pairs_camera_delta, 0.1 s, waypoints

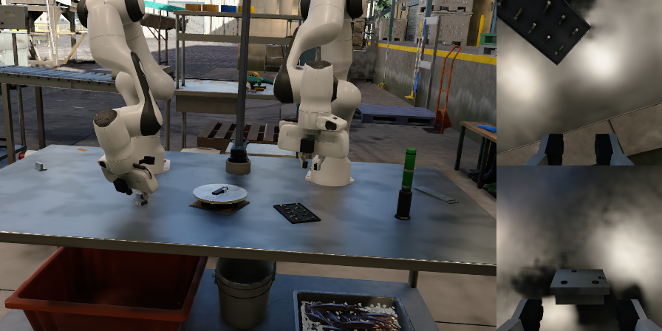R -354 88 1550, 18 80 56, 83 18 -53, 57. L 177 -2 1383, -4 96 27, 88 16 -44, 25. Camera 1309, 4 -96 -27

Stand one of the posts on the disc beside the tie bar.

R: position x=+1 y=+6 z=+4 rotation rx=+0.3 ry=+0.3 rz=+0.3 | L: position x=+0 y=+0 z=+0 rotation rx=-0.1 ry=-0.2 rz=+0.3
